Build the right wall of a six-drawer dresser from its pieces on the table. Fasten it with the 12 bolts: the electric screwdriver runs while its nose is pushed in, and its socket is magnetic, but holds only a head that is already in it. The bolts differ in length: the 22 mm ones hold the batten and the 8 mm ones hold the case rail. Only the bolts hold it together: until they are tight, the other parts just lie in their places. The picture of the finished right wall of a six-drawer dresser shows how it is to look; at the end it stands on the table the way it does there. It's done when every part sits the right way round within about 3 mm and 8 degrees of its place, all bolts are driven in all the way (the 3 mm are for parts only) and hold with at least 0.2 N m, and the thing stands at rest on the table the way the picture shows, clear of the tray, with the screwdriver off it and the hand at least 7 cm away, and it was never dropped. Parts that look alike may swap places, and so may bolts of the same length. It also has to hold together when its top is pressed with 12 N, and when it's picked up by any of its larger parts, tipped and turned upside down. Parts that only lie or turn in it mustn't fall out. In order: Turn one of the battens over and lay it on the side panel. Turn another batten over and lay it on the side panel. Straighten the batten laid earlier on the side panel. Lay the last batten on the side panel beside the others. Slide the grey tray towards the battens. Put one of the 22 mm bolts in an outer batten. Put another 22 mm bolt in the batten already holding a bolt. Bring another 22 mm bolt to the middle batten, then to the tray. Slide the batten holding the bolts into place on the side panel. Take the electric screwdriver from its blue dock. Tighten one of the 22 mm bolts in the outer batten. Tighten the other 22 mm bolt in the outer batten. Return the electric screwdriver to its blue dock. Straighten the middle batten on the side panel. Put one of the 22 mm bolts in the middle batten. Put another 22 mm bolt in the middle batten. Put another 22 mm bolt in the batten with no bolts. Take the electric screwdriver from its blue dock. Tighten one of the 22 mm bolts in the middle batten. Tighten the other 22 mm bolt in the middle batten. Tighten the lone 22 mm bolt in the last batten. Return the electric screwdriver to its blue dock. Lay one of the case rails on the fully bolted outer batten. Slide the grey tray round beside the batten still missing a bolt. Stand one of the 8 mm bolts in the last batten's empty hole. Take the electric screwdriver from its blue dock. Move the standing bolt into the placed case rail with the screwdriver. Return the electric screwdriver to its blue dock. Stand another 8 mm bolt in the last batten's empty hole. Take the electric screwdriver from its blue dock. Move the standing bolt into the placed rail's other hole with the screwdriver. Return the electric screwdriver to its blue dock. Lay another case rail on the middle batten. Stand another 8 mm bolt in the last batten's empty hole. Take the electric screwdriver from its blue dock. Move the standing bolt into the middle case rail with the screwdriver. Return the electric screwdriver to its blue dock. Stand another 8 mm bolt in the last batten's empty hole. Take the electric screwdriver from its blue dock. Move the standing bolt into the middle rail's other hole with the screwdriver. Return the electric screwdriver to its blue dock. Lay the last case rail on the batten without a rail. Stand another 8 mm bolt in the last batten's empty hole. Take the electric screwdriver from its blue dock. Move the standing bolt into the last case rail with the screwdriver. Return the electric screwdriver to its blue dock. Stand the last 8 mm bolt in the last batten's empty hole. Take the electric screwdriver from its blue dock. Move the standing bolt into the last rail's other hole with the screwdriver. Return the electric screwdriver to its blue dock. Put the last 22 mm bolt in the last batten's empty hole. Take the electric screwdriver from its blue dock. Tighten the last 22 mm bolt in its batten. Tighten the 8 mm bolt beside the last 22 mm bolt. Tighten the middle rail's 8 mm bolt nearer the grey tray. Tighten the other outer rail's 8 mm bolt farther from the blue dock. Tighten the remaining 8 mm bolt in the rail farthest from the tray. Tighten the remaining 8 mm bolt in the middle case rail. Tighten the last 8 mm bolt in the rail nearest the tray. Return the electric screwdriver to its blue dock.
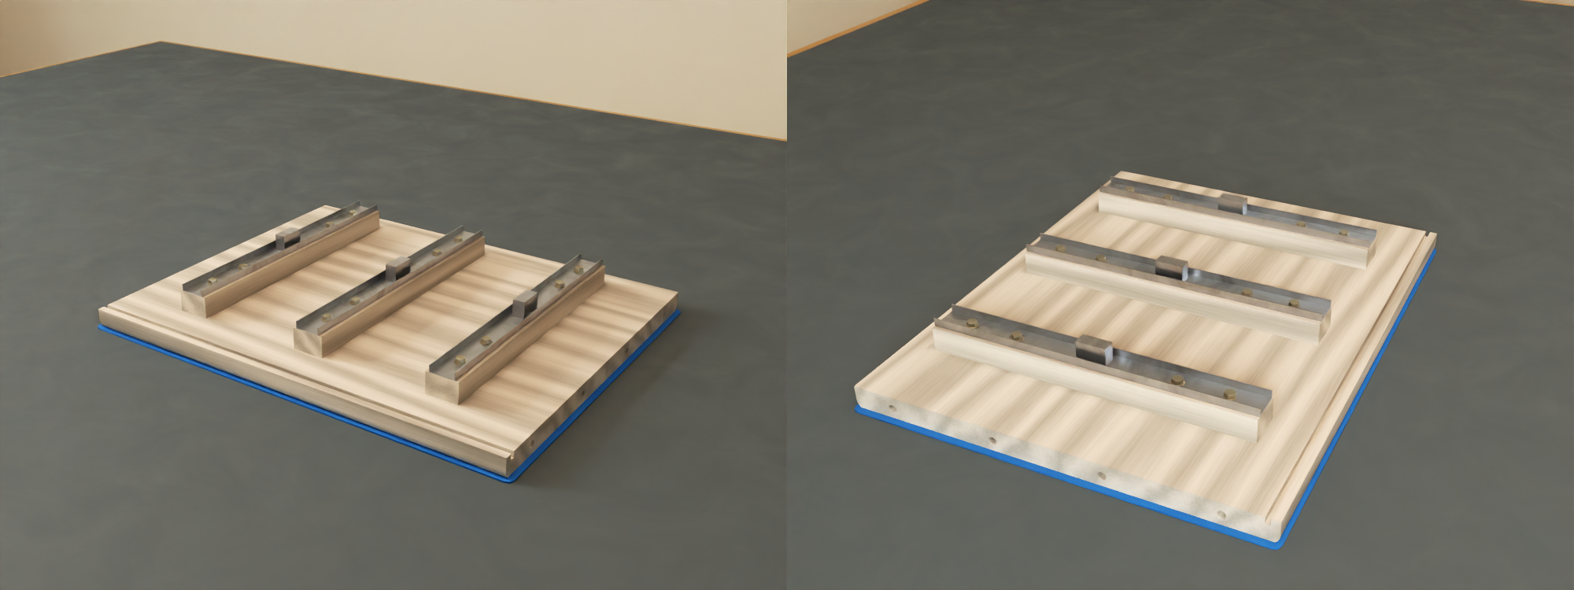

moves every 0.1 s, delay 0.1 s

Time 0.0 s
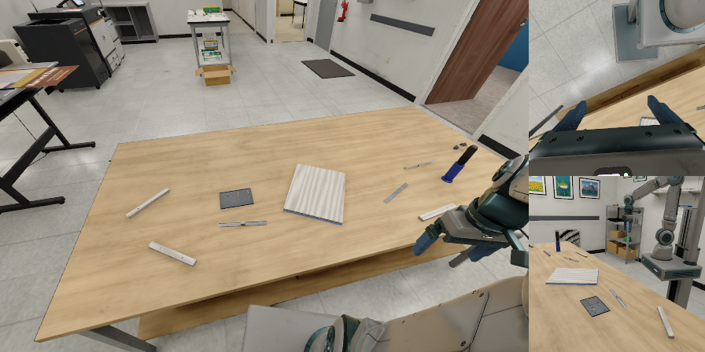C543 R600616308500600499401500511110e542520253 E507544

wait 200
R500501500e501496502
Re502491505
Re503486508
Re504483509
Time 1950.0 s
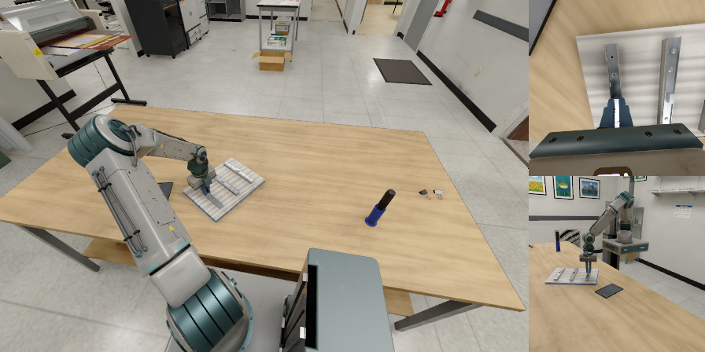C546 R434686400499600501567500575006e417568336 E420547

hold
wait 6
Re504499502
hold
hold
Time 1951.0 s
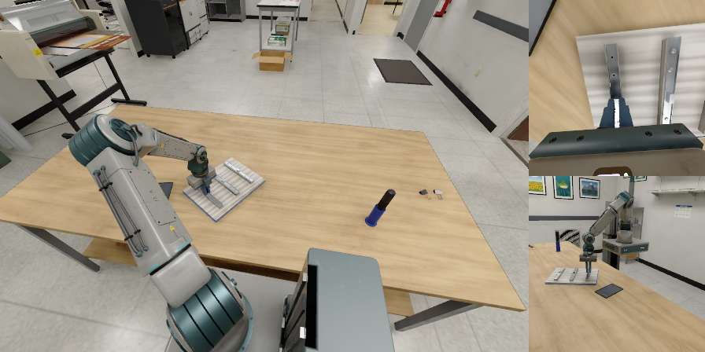C546 R434686400499600500567500574006e418567337 E420547

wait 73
R499502500
R499501500
hold
R499501499
R500501498
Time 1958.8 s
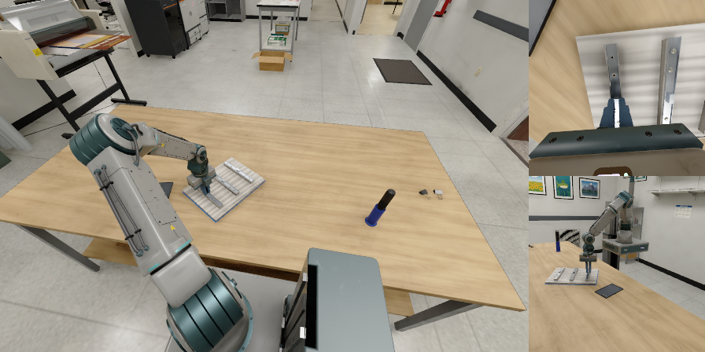C546 R433686400499600500567500574006e418567337 E420547

hold
R500501498
hold
R499502498
R498501499
hold
R499502499
R500501498
R501501498
hold
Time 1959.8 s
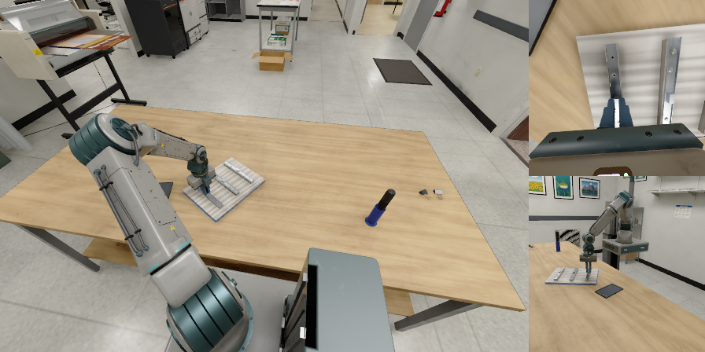C546 R434686399499600501567500575006e418567337 E420547

R501502499
R500501500
R500501501
hold
hold
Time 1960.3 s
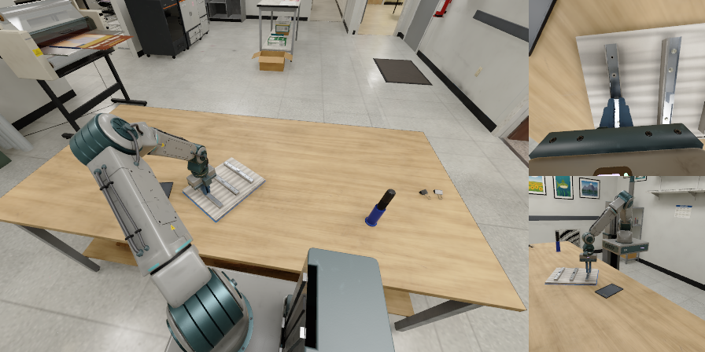C546 R434686400499600500567500574006e418568337 E420547

R501501499
hold
R501501498
R500501499
hold
hold
R499502499
hold
R500501499
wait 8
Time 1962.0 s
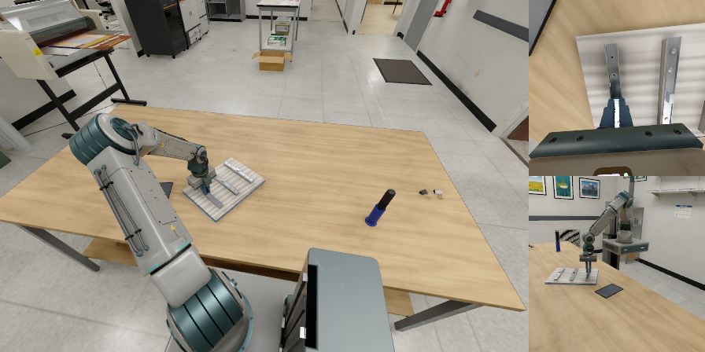C546 R434686400499600501567500575006e418567337 E420547

hold
hold
hold
hold
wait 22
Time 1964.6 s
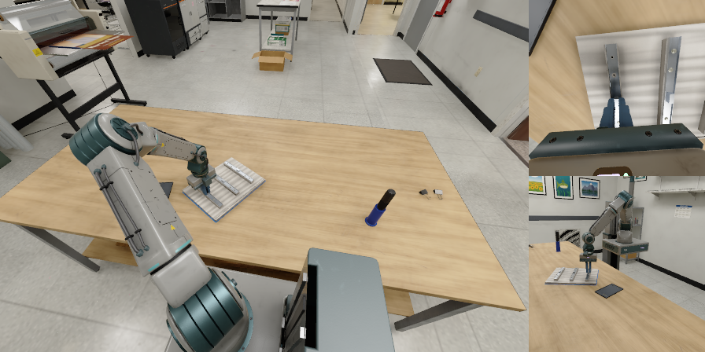C546 R434686400499600501567500575006e418567337 E420547

hold
hold
hold
hold
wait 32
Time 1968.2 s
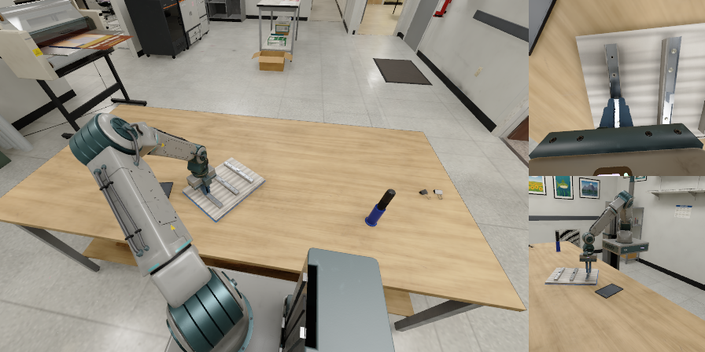C546 R434686400499600501567500575006e418567337 E420547

hold
hold
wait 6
R500501499499500500507
hold
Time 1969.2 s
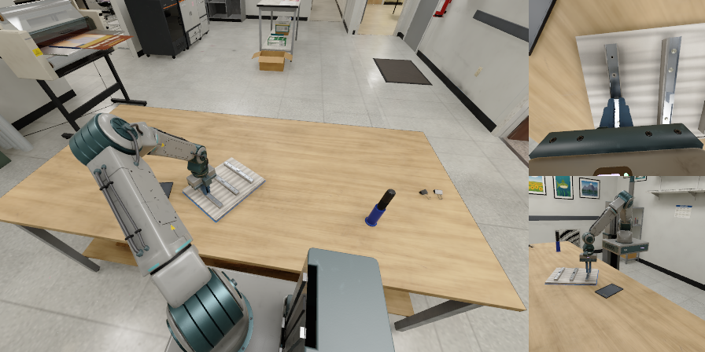C546 R434686400499600500567500575006e418567337 E420547

R500500499
R500500499500500500507
hold
hold
hold
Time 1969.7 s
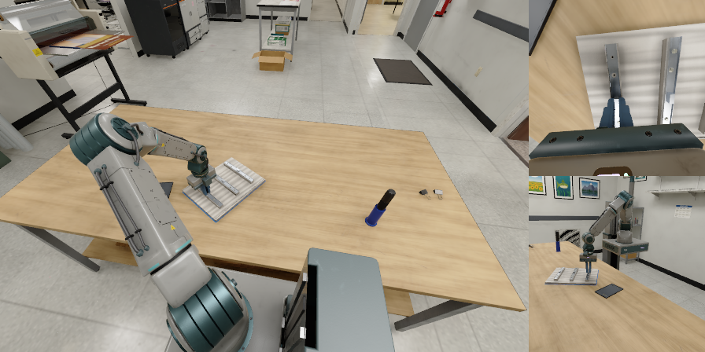C546 R434686399499600500566501575007e418567337 E420547

hold
hold
hold
hold
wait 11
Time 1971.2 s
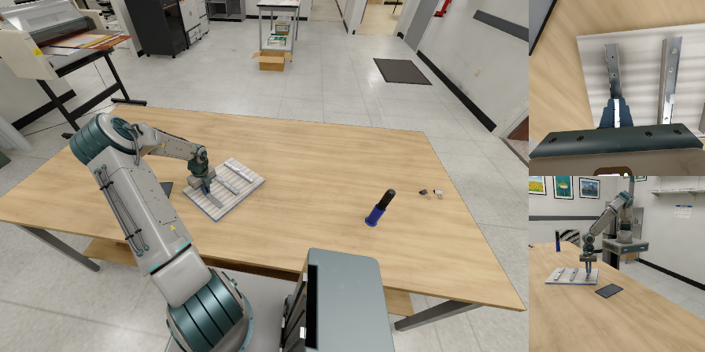C546 R434686399499600500566501575007e418567337 E420547

hold
hold
R500500499500501500515
hold
R500500500
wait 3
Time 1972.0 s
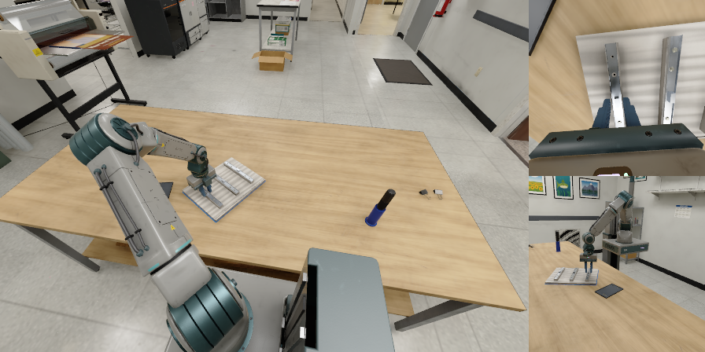C546 R434686399499600500567501574022e418567337 E420547

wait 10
R500499500
R500495500
R501490500
R500483500
R500479500
